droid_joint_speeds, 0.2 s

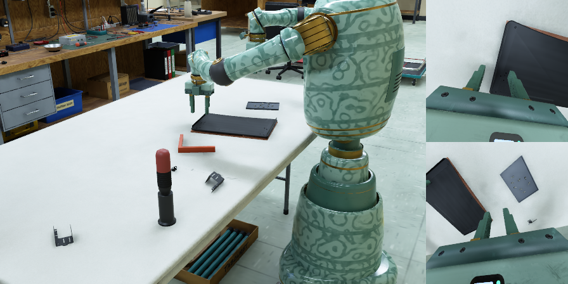R joints 92 34 -84 114 124 -116 -58, 429 -113 195, 0 0 -100, -7 -100 0, 27. L joints 72 16 -70 66 96 -107 3, 577 111 58, 1 0 -100, -98 -22 -1, 51. Torso joints 297. Base. Camera -388 1584 648, 48 -79 -38, -86 -52 -2

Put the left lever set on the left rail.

[0.00, 0.00, 0.00, 0.00, 0.00, 0.00, 0.00, 0.75, 0.05, 0.01, 0.01, 0.03, 0.08, -0.08, 0.06, 0.54, 0.000, 0.000, 0.000, 0.00]
